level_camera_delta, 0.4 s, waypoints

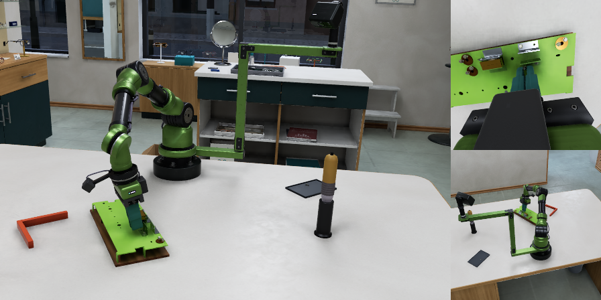R -205 557 1102, 17 98 8, 44 0 -90, 6. Camera 612, 1 31 95, 100 -4 0

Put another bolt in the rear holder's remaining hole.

R501502500500500500494
